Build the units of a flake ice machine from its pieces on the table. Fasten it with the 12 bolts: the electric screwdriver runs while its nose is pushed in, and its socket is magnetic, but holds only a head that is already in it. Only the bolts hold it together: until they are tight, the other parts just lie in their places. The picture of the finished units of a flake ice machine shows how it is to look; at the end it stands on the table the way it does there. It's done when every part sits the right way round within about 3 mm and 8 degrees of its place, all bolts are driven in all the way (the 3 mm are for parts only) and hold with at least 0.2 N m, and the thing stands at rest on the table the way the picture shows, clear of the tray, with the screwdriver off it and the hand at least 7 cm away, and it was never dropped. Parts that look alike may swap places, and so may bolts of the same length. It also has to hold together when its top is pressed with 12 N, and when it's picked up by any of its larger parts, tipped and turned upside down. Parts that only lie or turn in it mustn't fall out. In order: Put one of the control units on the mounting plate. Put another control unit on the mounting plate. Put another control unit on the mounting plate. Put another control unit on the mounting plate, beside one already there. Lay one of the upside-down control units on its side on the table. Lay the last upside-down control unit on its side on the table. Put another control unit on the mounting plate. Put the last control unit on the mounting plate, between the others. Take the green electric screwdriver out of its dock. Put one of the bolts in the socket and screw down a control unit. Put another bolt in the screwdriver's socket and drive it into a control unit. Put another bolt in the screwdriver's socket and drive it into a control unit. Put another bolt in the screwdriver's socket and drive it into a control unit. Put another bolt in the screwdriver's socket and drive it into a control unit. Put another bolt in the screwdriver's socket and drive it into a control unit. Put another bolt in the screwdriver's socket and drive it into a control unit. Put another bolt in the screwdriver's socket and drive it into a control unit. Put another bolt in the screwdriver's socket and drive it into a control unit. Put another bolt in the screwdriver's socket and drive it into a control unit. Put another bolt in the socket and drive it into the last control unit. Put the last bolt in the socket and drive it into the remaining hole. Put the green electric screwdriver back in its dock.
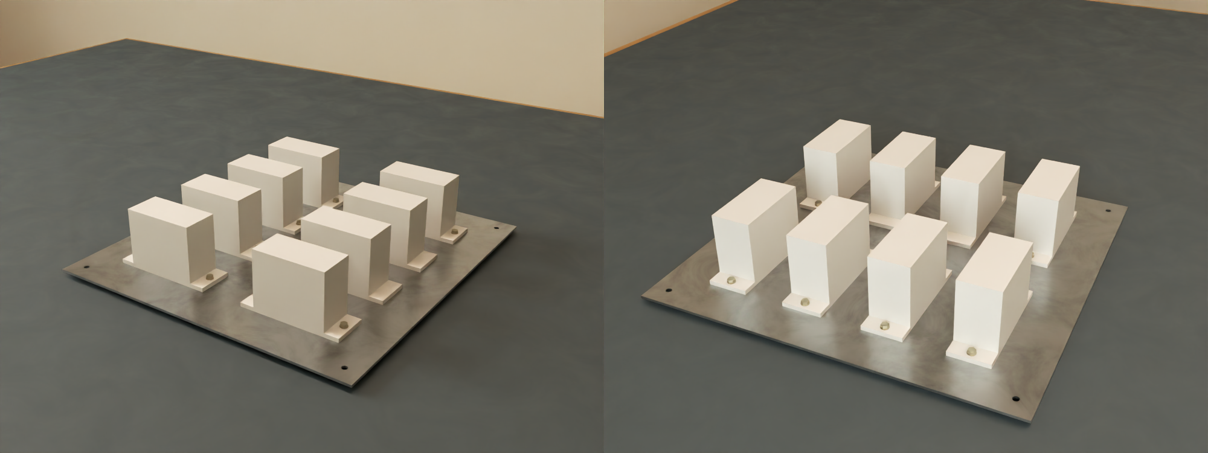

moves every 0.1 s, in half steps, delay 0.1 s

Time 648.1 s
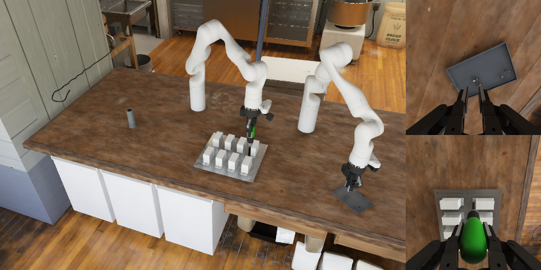C539 R549749562502600500462500408034e506651623 L656786504500600499508499400019e629655556

L507528495
L501514498
hold
hold
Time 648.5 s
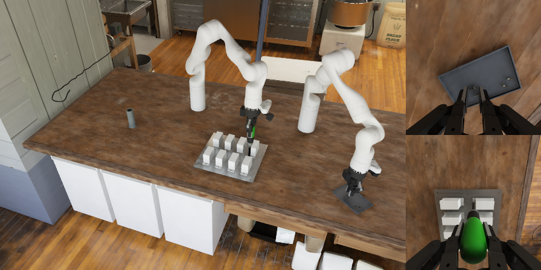C539 R549749562502600500462500408034e506651623 L657790503500600499508499400019e630657554

hold
hold
hold
hold
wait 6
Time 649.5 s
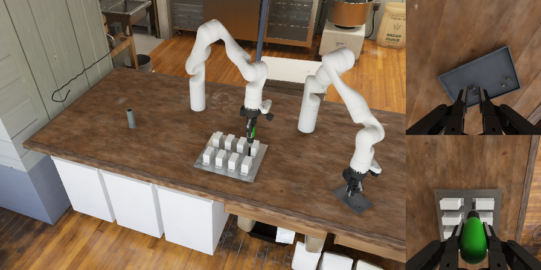C539 R549749562502600500462500408034e506651623 L657790503500600499508499400019e630657554

hold
hold
hold
hold
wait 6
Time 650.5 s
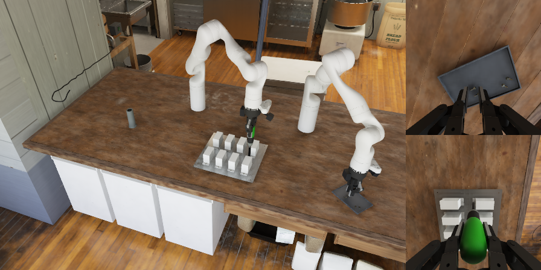C539 R549749562502600500462500408034e506651623 L657790503500600499508499400019e630657554

hold
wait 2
R500502500
R499506497
R500508496
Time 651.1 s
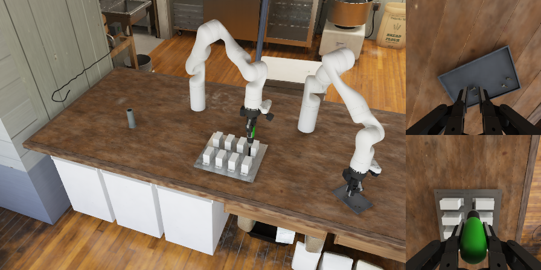C539 R549749561502600500462500408034e506651623 L657790503500600499508499400019e630657554

R500508496
R499506497
R500506500
R500504500
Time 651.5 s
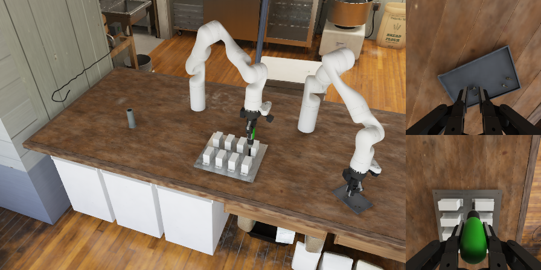C539 R549751561502600500462500408034e506652622 L657790503500600499508499400019e630657554

R500502500
R502502501
R502502501
R501502503
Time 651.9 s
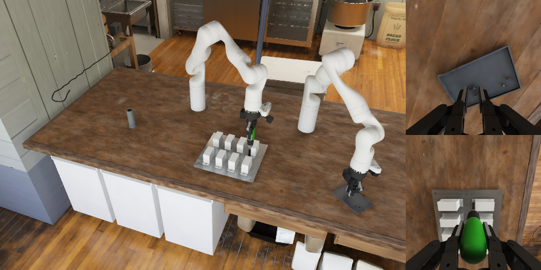C539 R550752561502600500462500408034e506652622 L657790503500600499508499400019e630657554

R499502502
R497500501
R496502500
R496502498
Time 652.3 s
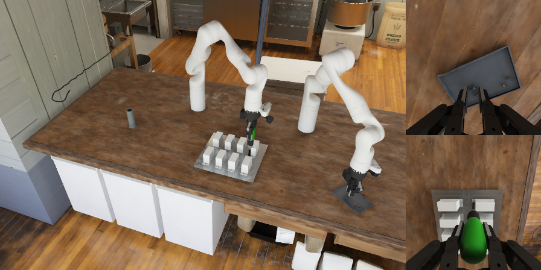C539 R549753561502600499462500408034e506652622 L657790503500600499508499400019e630657554

hold
R499502497
R501502498
R504502497
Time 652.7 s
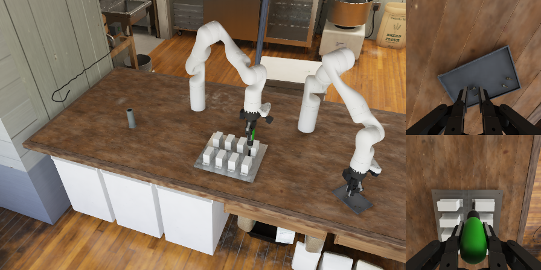C539 R549753561502600500462501408034e506652621 L657790503500600499508499400019e630657554

R504500500
R504500502
R503500504
R500500504
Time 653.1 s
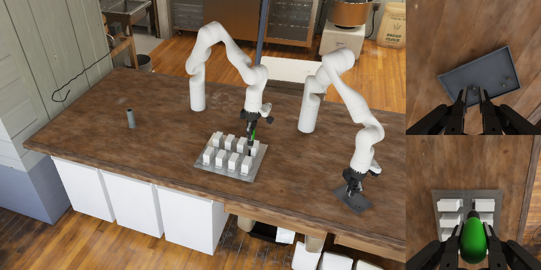C539 R550753561501600500462500408034e506652621 L657790503500600499508499400019e630657554

R498500504
R495500502
R494500499
R496500498
